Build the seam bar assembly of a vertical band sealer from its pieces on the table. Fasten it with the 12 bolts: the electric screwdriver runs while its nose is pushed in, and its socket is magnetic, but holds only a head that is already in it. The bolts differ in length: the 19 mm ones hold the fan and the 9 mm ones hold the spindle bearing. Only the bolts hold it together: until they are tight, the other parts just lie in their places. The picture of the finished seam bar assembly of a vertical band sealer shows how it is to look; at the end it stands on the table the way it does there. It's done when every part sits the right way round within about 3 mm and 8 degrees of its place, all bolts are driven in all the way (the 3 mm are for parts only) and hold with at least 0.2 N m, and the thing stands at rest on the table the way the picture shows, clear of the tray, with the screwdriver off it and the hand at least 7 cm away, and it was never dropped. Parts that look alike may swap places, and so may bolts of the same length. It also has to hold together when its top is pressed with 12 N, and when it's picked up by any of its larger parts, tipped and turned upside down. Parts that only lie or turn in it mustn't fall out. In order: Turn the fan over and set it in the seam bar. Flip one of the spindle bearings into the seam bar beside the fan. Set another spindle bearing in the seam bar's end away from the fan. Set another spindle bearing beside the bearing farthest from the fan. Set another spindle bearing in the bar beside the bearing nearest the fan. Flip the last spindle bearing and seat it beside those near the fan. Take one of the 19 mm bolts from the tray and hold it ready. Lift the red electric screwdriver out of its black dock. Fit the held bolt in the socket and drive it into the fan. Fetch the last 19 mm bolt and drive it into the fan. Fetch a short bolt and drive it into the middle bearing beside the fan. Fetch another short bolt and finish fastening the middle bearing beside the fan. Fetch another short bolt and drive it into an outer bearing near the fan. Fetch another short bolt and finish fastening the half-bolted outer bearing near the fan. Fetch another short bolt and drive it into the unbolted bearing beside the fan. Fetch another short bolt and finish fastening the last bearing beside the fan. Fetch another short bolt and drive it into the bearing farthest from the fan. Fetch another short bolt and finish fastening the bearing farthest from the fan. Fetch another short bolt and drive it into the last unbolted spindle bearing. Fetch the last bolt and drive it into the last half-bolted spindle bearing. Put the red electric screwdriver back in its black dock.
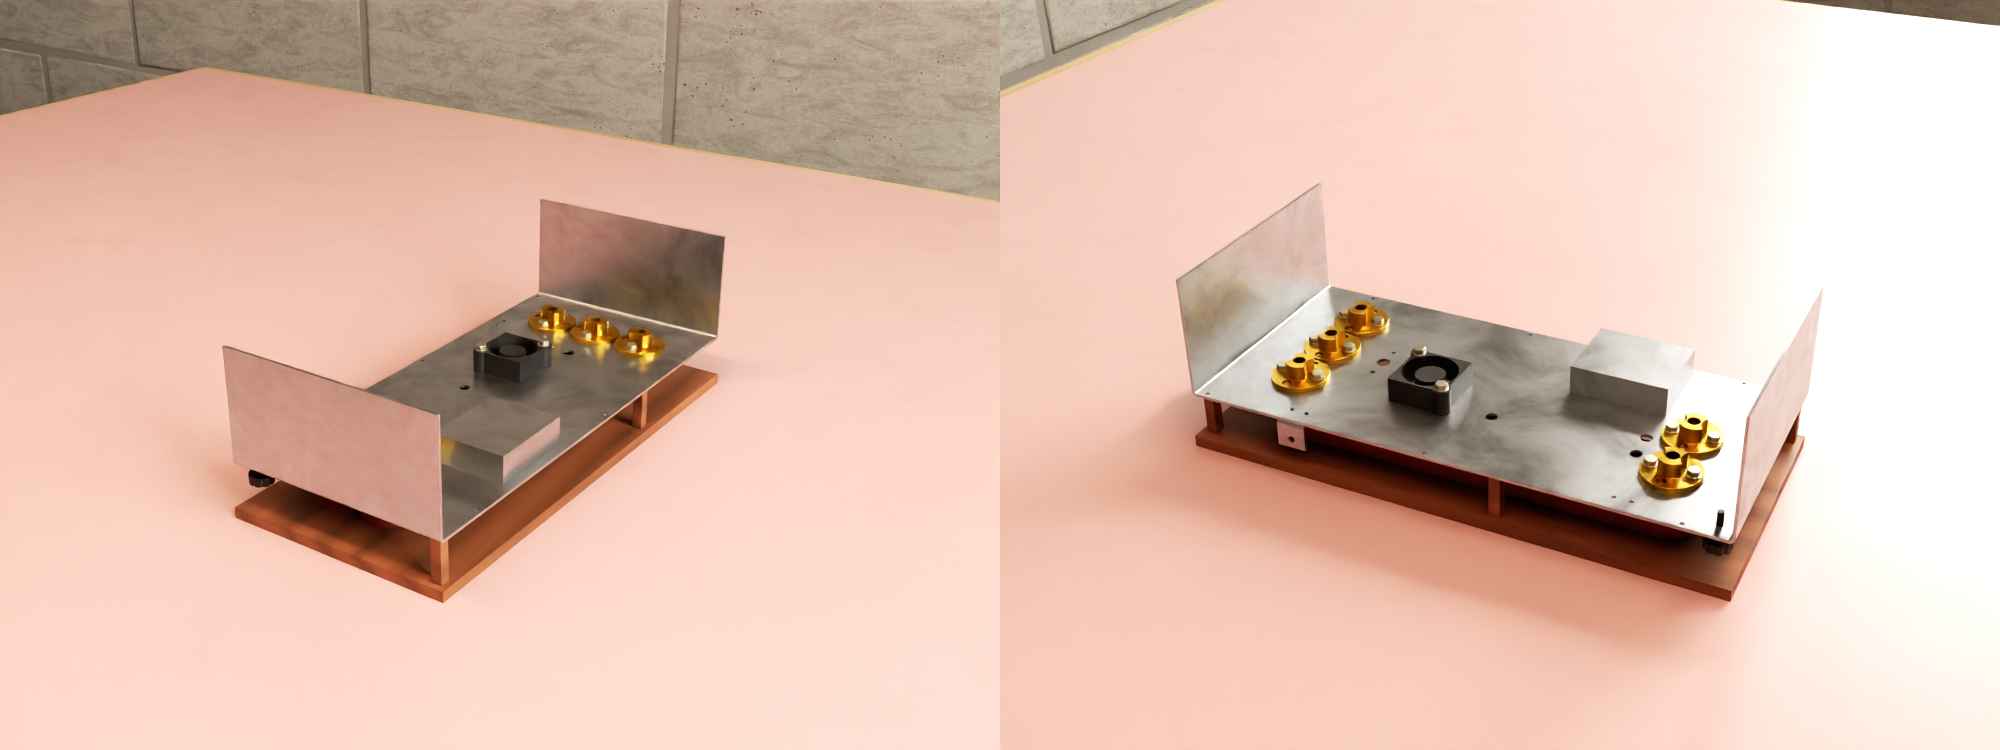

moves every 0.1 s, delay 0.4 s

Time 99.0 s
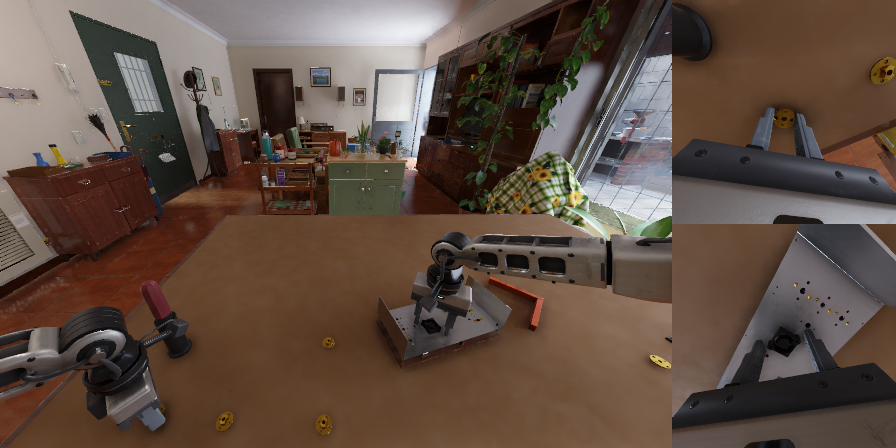C528 R557618340500600499412501547054e600538288 L418625299500600500572500431028e373552245 E499527

hold
hold
hold
Re506523495 Le501511497
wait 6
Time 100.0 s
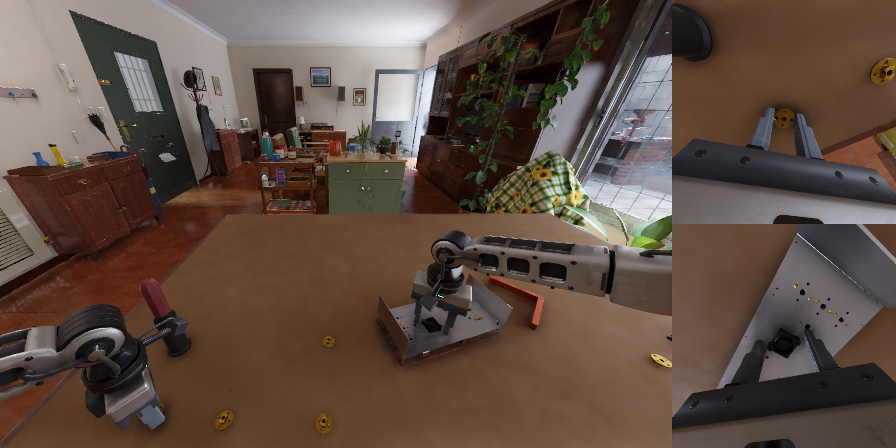C528 R557617339500600499412501547054e602543287 L418624299500600500572500431028e373554244 E499527

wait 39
R500499500 L500499500
R500497500 L500497500
R498493499500501501500 L503492500500499499500
R495488496500504504500 L509486500499496495500
R491482491499509509471 L518481500499492490500
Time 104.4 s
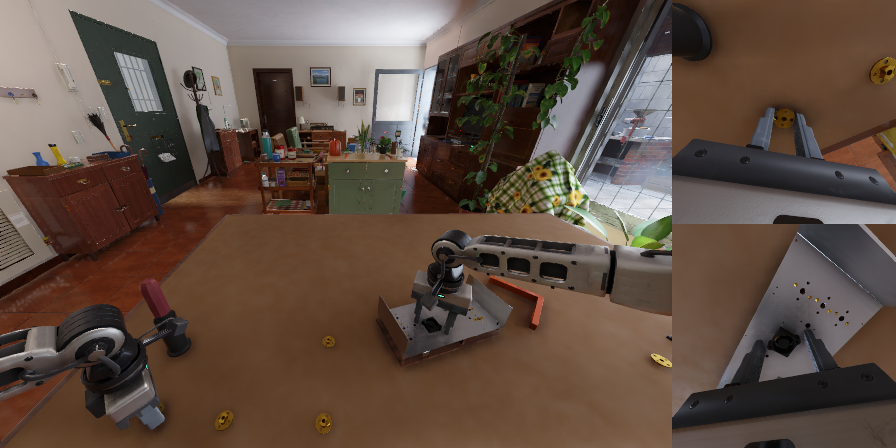C528 R557617340500600499412501547054e601543287 L418624299500600500572500431028e373554244 E499527

R484477486497515515500 L530478500498487484500
R476476482495521521500 L540476500496482478500
R470478478492527527500 L548475500494479473500
R467480475488529530500 L554475500491477469500
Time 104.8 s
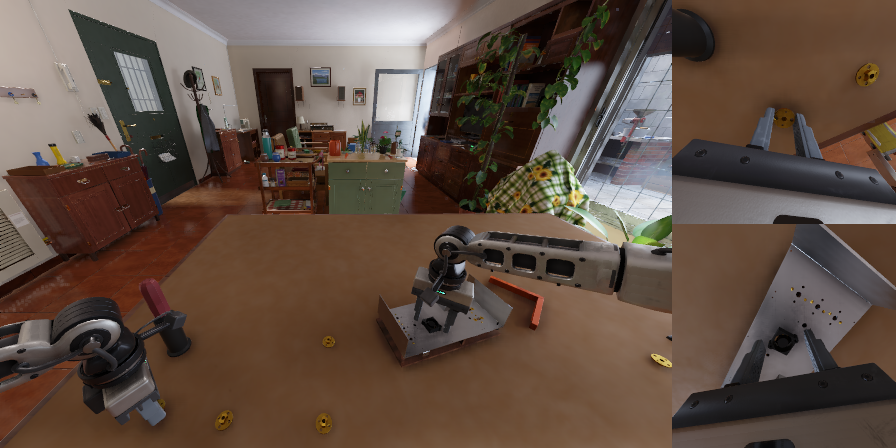C528 R555613338496600499414497551054e603542286 L420620299505600500575496434028e373553244 E499527

R467481474484528531500 L558475502488477468500
R467481473481527532500 L559475504485478468500
R469480472478525532500 L557473504483480468500
R471478471476522531500 L554470502481482468500
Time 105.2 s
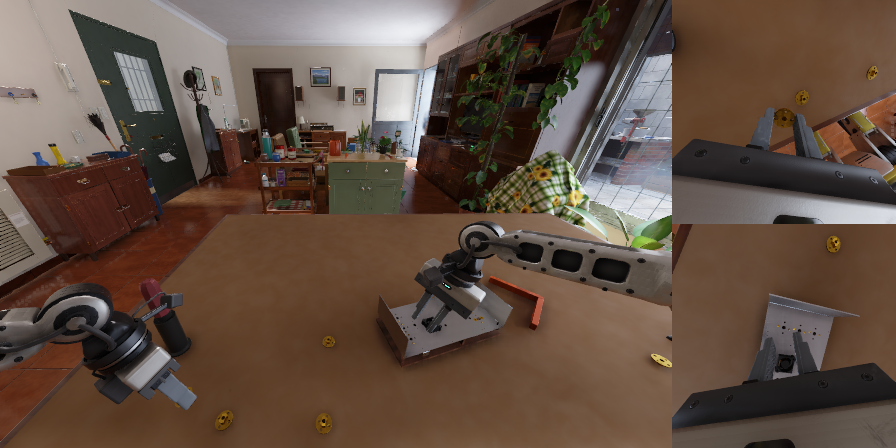C528 R544603330463593497441478578025e610542279 L439609299539592499583464458028e372551243 E499527

R471476472473519531500e510510479 L554469501479485468500
R470475474471516531500 L554470500478488468500
R470476475471512531500 L554471502477490469500
R471479476472509528500 L551474503478493472500
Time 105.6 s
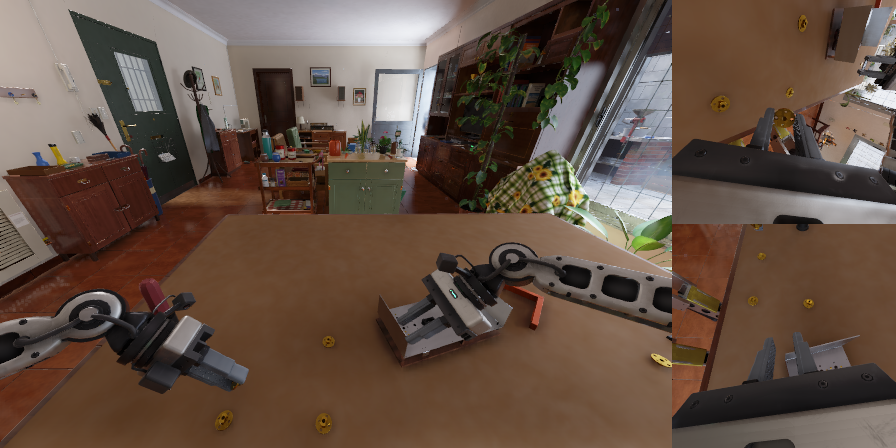C528 R530594318424565496485488598025e618547268 L463598300577564499564423496028e374556245 E499527

R473483480476506523500 L543479502482495477500
R476486485483503517500 L534486501487497483500
R482491491490501511500 L524492500492499490500
R489495495495500506500 L515496500496500495500
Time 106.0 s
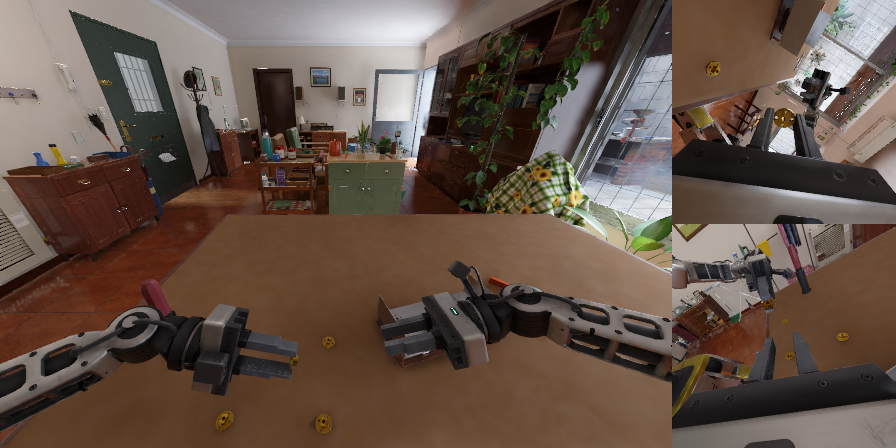C528 R518584307403523497504529596025e621553260 L487585301598522499521408533028e380568250 E499527

R495498498 L506498500
hold
L500500499
hold
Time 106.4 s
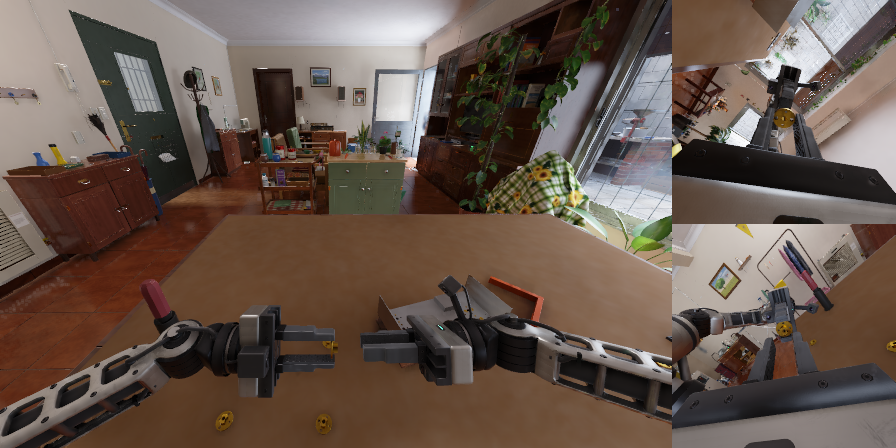C528 R509579301400501498499550586025e619561259 L500580301600500501500413550028e389581254 E499527

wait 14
R499501500
R497501500
R495501500501501500500
R492500500501501499500
R490501500501501499500
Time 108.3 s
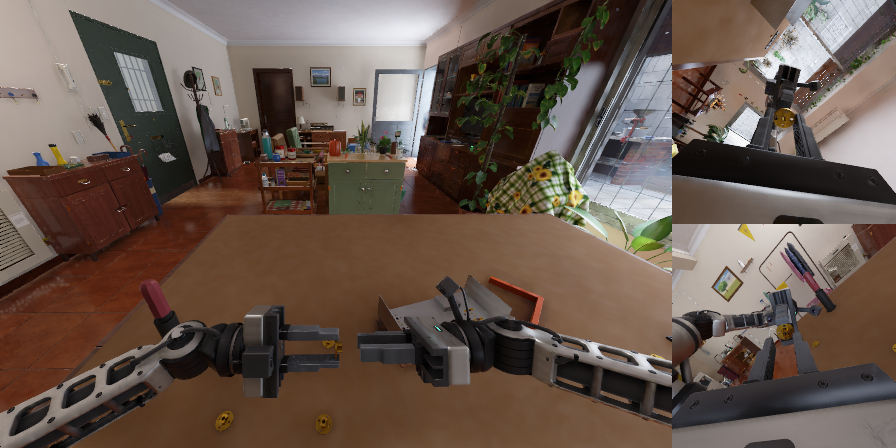C528 R508579301400500498498551586025e619562260 L501579301600500501499413550028e390581255 E499527

R489501500
R490501500
R491500500
R493500500
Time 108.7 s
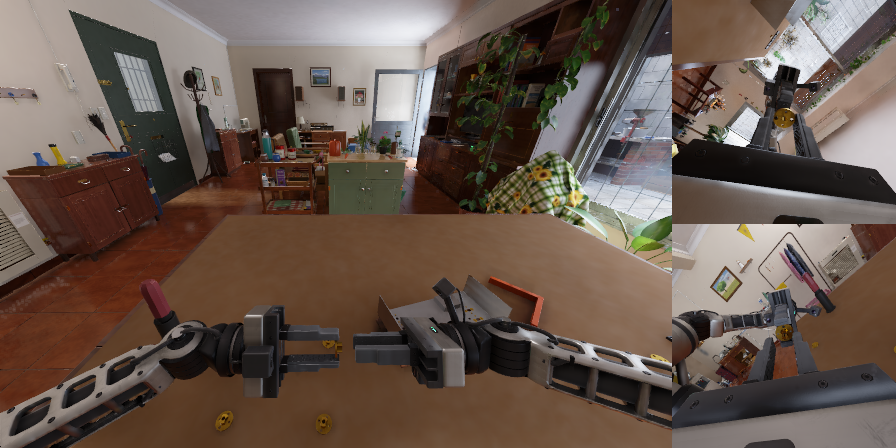C528 R506579301400500499499550587025e618563261 L501579301600500501499413550028e390581255 E499527

R495500500
hold
hold
R500500500501500500474
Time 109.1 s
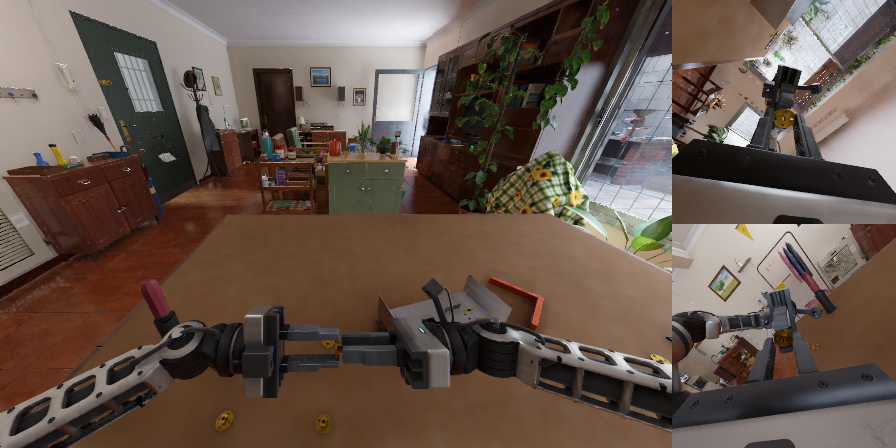C528 R501580301400501499500549587025e616565263 L501579301600500501499413550028e390581255 E499527

hold
R500499500500500500500
hold
hold
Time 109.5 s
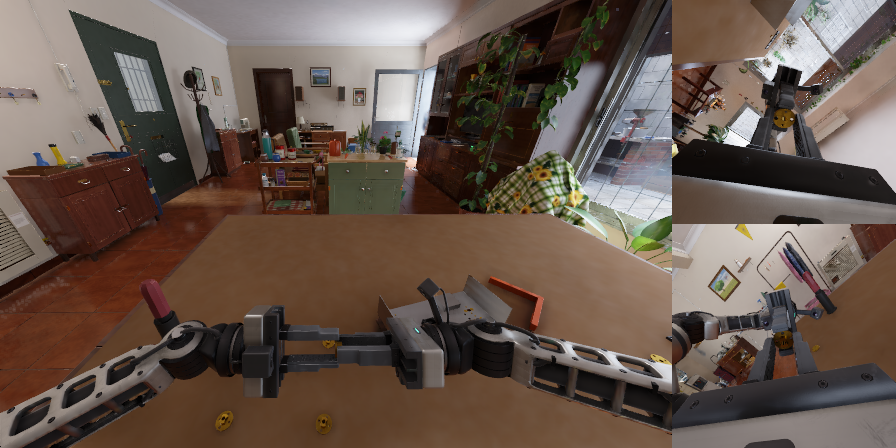C528 R500580301400501499500549587025e615565264 L501579301600500501499413550028e390581255 E499527

R500500500
hold
hold
hold
Re497520489
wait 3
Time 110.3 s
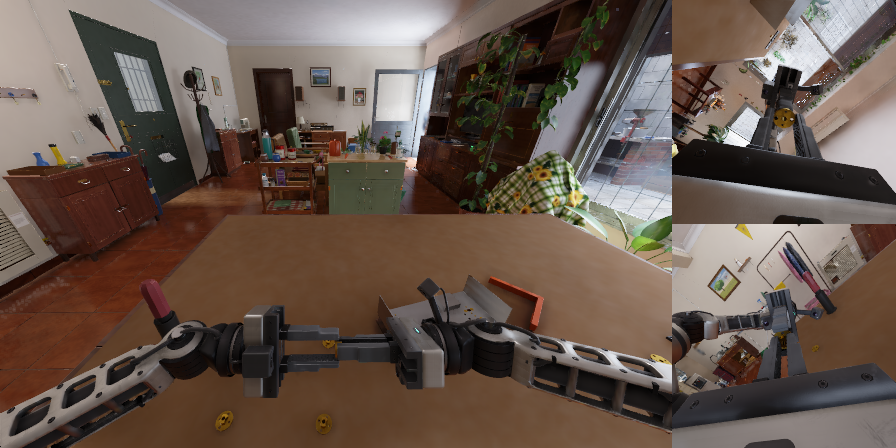C528 R500580301400501499500549587009e615565264 L501579301600500501499413550028e390581255 E499527

hold
hold
hold
hold
hold
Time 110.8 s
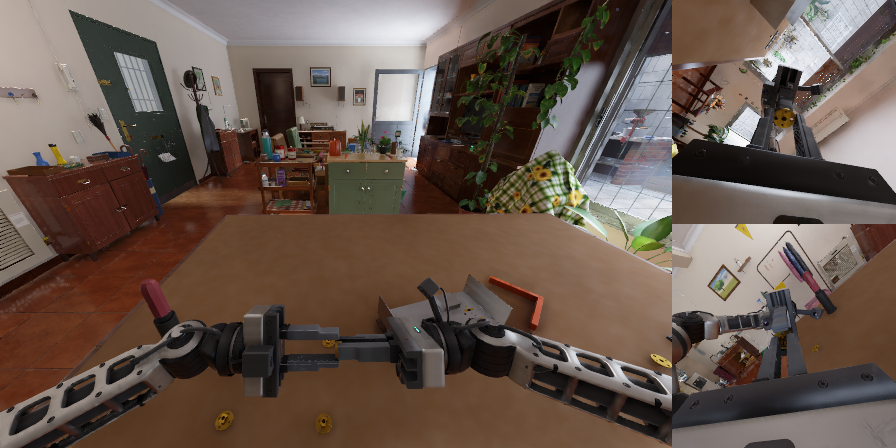C528 R500579301400501499500549587009e614570261 L501579301600500501499413550028e390581255 E499527

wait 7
L500500500500500500515
hold
hold
hold
R501500500 L499500500
R503500500 L497500500
R507501501500500499500 L493501500
R513501502499500498500 L489501499501500501500
R519501506497500494500 L486501499503500504500
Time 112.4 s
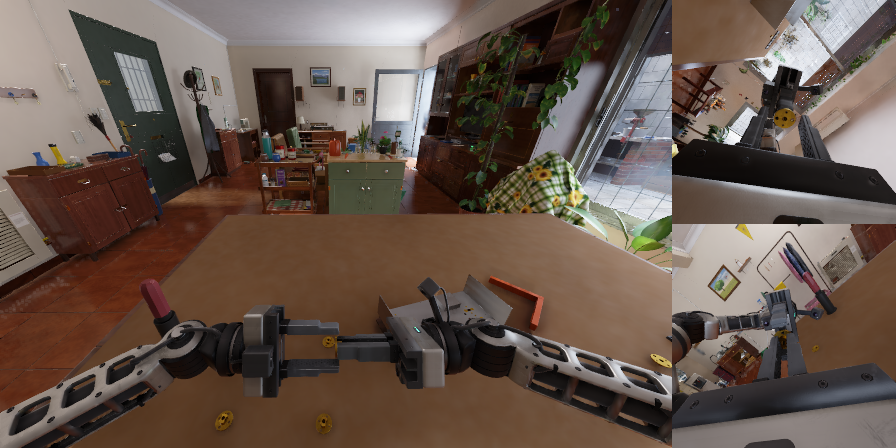C528 R500579301400501499500549587009e614570261 L501579301600500501499413550043e390581255 E499527

R525503512493501487500 L484500500507501509500
R527505518490502480500 L485501500511502515500
R525507522488504473500 L490501499515503520500
R524508525486505469500 L494501499517505523500
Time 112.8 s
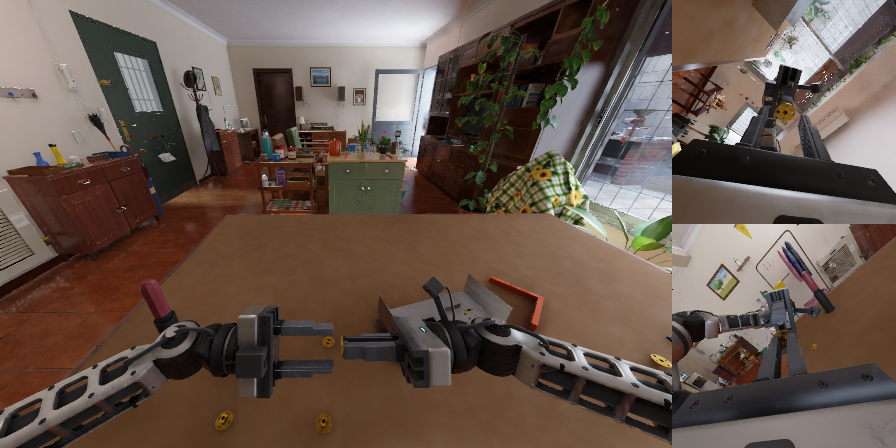C528 R503580301400502499500549587009e616568260 L498579301600500501500413549043e388580253 E499527

R525509530484508465500 L497501499519508527500
R528510535484511461500 L498502500521510530500
R530510537485514459500 L498502501521513532500
R531511536487517459500 L497501501520515533500
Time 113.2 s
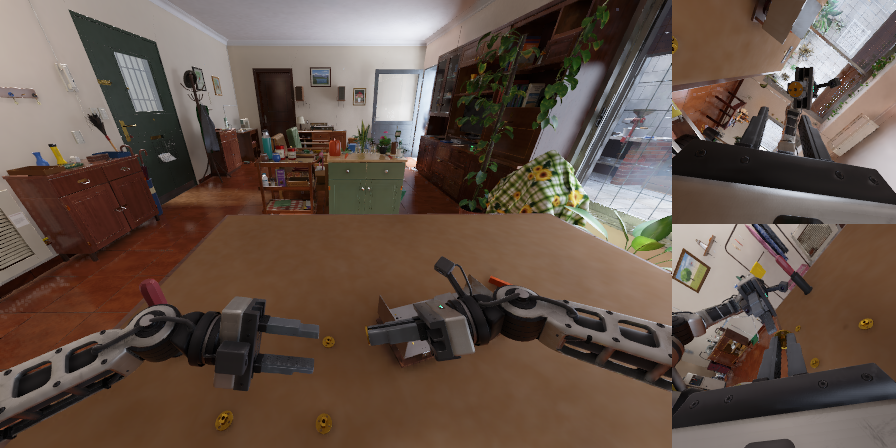C528 R514582308404530500518558579009e620554262 L492580300598521500520408535043e382570255 E499527

R529516533490518460500 L498501501518517532500
R526523530493518461500 L498501500515520532500
R521531525495515467500 L497500500512522532500
R516537520497512475500e465497526 L496498499510523532500e542468538
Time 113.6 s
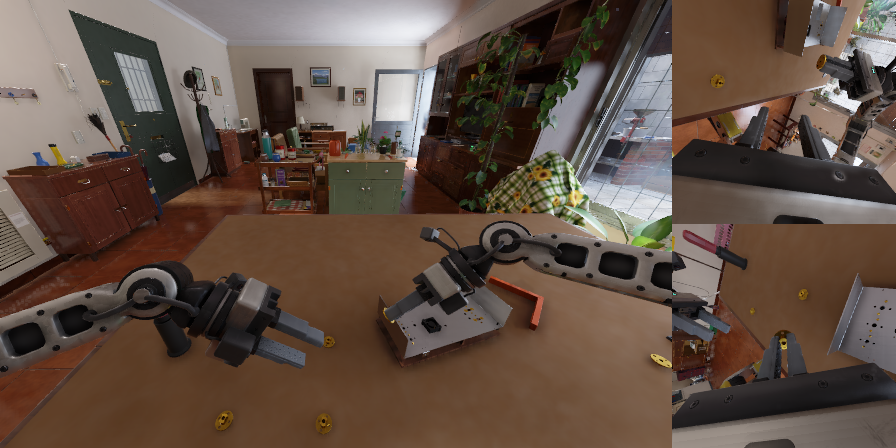C528 R526586322435576500560552560009e615539274 L491581300580560499560420502043e384559267 E499527

R509540512499508485500 L496497499507521529500
R503540506500504492500 L496497500505519525500
R500533502 L497498500503514519500
R499522500 L498498500501509512500
